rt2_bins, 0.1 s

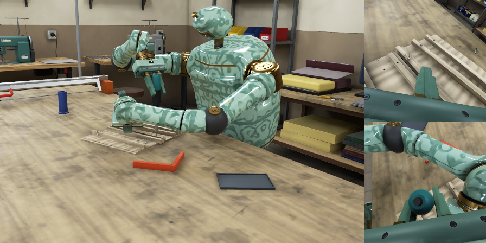R 509 65 188, 0 60 -80, 100 0 0, 29. L 556 -66 37, -43 -74 -51, -86 51 -1, 0. Base. Camera 1206 1175 439, -57 -78 -26, -81 58 2

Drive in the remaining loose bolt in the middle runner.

0 128 127 127 128 128 128 252 128 128 128 128 128 128 255 128 128 128
